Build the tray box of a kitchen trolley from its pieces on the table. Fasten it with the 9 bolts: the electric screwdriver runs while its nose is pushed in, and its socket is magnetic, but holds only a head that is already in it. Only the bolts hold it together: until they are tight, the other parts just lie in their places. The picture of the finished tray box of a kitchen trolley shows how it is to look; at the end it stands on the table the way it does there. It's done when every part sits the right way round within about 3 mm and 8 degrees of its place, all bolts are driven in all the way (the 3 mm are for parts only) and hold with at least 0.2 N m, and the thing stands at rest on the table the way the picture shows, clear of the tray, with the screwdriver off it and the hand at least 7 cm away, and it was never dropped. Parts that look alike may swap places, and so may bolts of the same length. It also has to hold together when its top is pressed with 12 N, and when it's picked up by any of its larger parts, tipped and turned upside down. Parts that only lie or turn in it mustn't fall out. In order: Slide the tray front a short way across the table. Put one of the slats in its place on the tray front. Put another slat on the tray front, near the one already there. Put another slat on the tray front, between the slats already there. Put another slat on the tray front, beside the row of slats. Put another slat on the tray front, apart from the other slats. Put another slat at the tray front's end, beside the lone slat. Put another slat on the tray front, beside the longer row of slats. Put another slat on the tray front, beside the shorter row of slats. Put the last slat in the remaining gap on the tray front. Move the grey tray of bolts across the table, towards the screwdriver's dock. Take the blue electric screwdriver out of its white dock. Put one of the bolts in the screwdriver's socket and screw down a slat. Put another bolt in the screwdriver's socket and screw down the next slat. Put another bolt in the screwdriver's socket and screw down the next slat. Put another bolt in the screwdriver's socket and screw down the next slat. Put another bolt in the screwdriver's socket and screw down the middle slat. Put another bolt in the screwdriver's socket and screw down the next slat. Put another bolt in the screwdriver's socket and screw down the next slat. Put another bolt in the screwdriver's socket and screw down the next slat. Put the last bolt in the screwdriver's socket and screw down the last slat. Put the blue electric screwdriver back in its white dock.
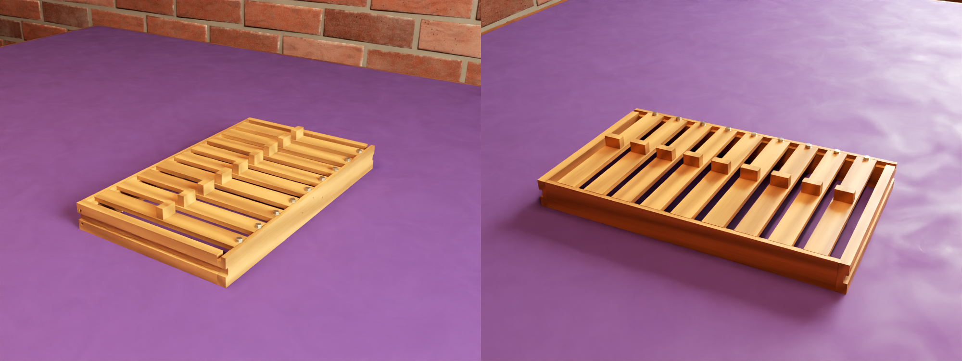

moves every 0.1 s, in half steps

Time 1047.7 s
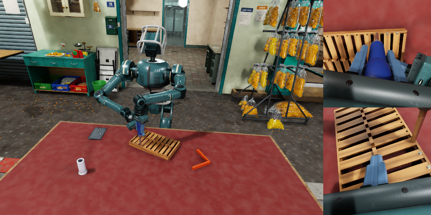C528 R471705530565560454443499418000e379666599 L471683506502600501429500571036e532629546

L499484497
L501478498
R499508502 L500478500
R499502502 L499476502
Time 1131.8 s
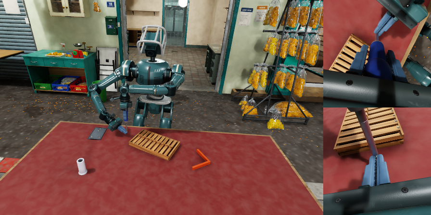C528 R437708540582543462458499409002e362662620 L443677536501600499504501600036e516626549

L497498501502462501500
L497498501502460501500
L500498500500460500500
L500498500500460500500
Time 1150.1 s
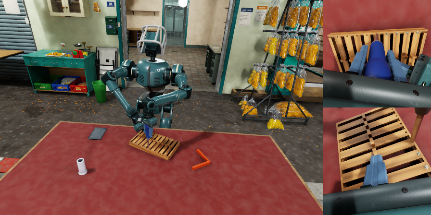C528 R484703523565560454443500418000e407618572 L485683499501600500430501571036e541629546

hold
hold
L500516500
hold
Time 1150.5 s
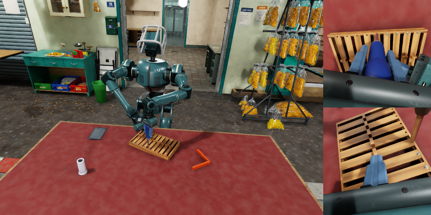C528 R484703523565560454443500418000e407618572 L485683499501600500430501571036e541629546

hold
hold
hold
hold
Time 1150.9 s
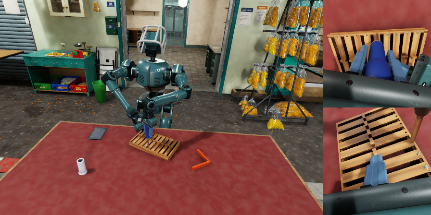C528 R484703523565560454443500418000e407618572 L485683499501600500430501571036e541629546

hold
L500516500
hold
hold
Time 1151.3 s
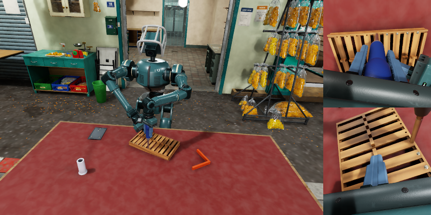C528 R484703523565560454443500418000e407618572 L485683499501600500430501571036e541629546

hold
hold
hold
L500516500
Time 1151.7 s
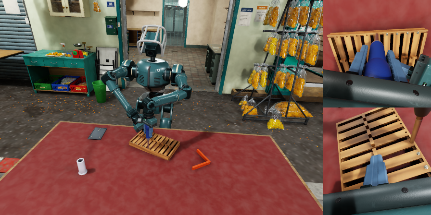C528 R484703523565560454443500418000e407618572 L485684499501600500430501571036e541629546

hold
hold
hold
hold
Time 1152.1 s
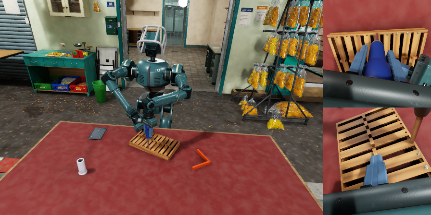C528 R484703523565560454443500418000e407618572 L485684499501600500430501571036e541629546

hold
hold
hold
L501516498
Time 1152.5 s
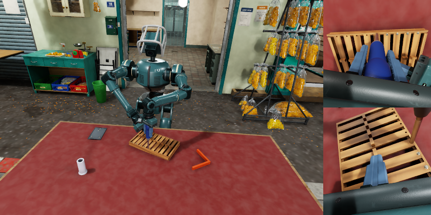C528 R484703523565560454443500418000e407618572 L485684499501600500429501571036e542629546

hold
hold
hold
L500514500
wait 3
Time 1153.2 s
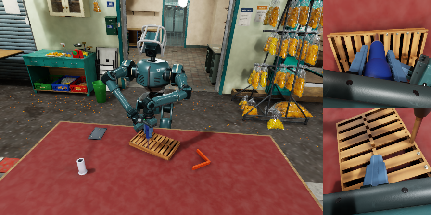C528 R484703523565560454443500418000e407618572 L485684499501600500430501571036e542629546

Le500516500
hold
hold
hold
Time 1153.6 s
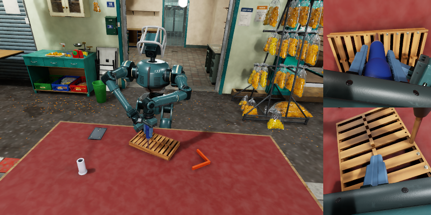C528 R484703523565560454443500418000e407618572 L485684499501600500430501571036e542630546

hold
hold
hold
hold
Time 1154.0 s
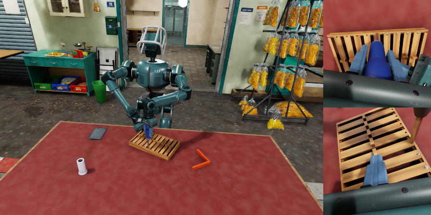C528 R484703523565560454443500418000e407618572 L485684499501600500430501571036e542630546

hold
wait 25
R501508498 L501510498
R501514498 L501504498
R501516498 L500500500
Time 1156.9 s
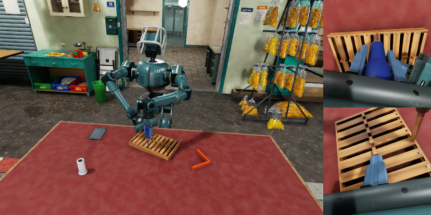C528 R484705523565560454443500418000e407619572 L485683499501600500430500571036e542630546

R501512498 L500496500
R500510500 L500494500
L500494500
R498510503 L500488500
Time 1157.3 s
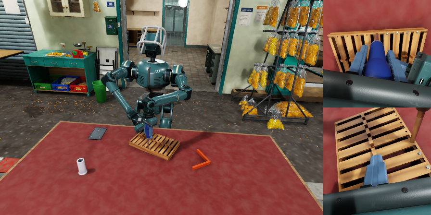C528 R484705523566560454443499418000e407620572 L485683499501600500430501571036e542630546

L500484500
L500480500
R498508503 L498482499
R498502503 L498476499
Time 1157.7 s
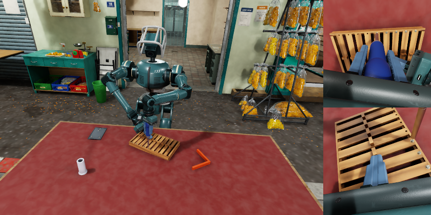C528 R484705523566560454443499418000e407620572 L485679499501600501430500571036e542628546

R498496503 L500476500
R499488502 L500484500
R496482499503502499500
R485478504511506498500
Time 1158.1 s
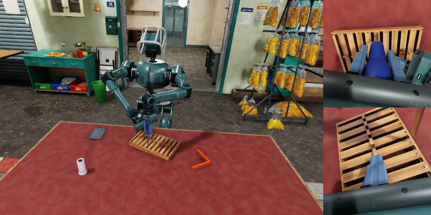C528 R483702523565561455442501419000e407617572 L485676499501600501430500571036e541627546

R469476510521514495514 L499496502
R444482518532522493509 L494490505500504500500
R424492526543530490500 L487482513500510500500
R412498530551536489500 L474480524500522500500
